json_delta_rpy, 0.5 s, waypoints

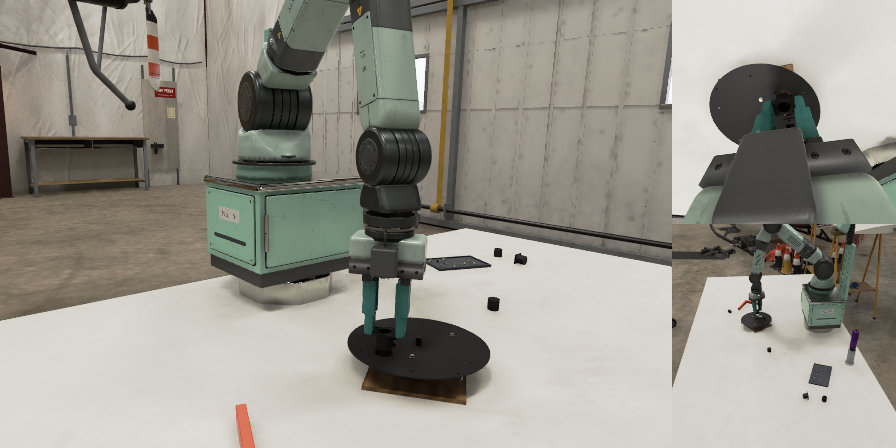R 388 -114 837, 0 0 -100, -83 -56 1, 30. Camera 806 -572 1091, -74 65 -19, 66 75 2

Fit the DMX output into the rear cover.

{"arm": {"position": {"x": 0.5, "y": -0.5, "z": -9.7}, "grip": 0.01}}
